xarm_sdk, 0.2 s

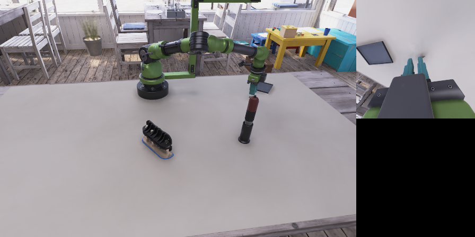R 125 514 43, -16 13 -98, 73 -65 -20, 14. Camera 1067 -12 604, -80 11 -60, 13 99 1
arm.set_servo_cartesian([125.4, 514.4, 42.7, -168.3, 0.4, 48.3])
arm.set_gripper_position(130)

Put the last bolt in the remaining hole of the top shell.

arm.set_servo_cartesian([121.0, 513.7, 41.8, -171.9, 0.3, 27.3])
arm.set_gripper_position(176)
